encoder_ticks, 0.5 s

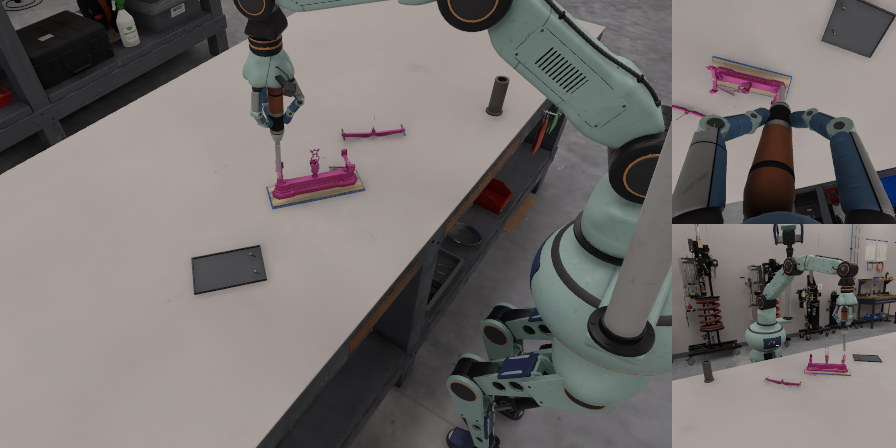R joints -17 41 55 -4 74 -19, 605 184 247, 3 0 -100, 80 60 2, 22, tips 0 -26 145, 14 6 143, -14 7 143. Torso joints 253. Base. Camera -13 787 836, 42 -55 -73, -80 -60 -1
1851,2516,2675,2008,2885,1830,22,0,-26,145,14,6,143,-14,7,143,253,0,0,2048

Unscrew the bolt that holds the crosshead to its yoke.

1855,2515,2678,2012,2878,2261,7,0,4,128,-9,-13,124,7,-11,126,253,0,0,2048
